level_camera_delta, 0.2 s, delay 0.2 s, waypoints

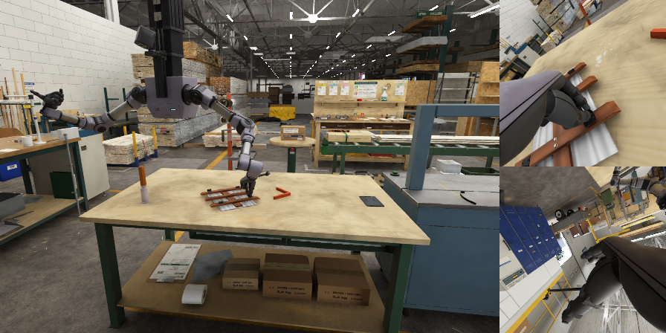R -1039 7 1438, 5 -40 -92, 96 27 -7, 96, tips 15 -12 123, 26 102 126, 5 106 125, -16 106 122, -40 103 103. L 1 573 1531, -1 100 6, 39 6 -92, 0, tips 15 -41 124, 21 -53 125, 5 -52 125, -12 -43 56, -28 -40 51. Base. Camera 1384, 0 26 97, 100 0 0

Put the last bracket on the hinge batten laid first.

R500500501500500500500t500500500i501503499m500500500r500500500l500499500 L500502502501500501500t501489496i499506497m500503498r500501501l500500500 B500500500
